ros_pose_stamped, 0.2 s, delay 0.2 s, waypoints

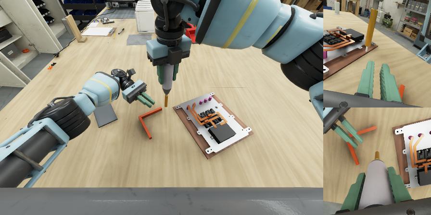R 520 -19 271, 0 0 -100, 42 -91 0, 36. L 541 49 114, -61 -77 -18, -79 61 1, 12. Base. Head 0 52. Camera 195 0 528, 61 0 -79, 0 -100 0
right_pose: {position: {x: 0.5197, y: -0.0192, z: 0.2705}, orientation: {x: -0.976, y: -0.218, z: -0.002, w: 0.001}}
right_gripper: {position: 0.0358}
left_pose: {position: {x: 0.5407, y: 0.0487, z: 0.1137}, orientation: {x: 0.340, y: -0.690, z: 0.278, w: 0.576}}
left_gripper: {position: 0.0117}
base: {forward: 0.0000, left: 0.0000, turn_left: 0.000}
head: {pan: -0.001, tilt: 0.909}

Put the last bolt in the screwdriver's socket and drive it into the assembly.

right_pose: {position: {x: 0.5202, y: -0.1118, z: 0.2626}, orientation: {x: -0.977, y: -0.213, z: -0.002, w: 0.003}}
right_gripper: {position: 0.0196}
left_pose: {position: {x: 0.5446, y: 0.1189, z: 0.1310}, orientation: {x: 0.339, y: -0.690, z: 0.278, w: 0.577}}
base: {forward: 0.0000, left: -0.0002, turn_left: 0.000}
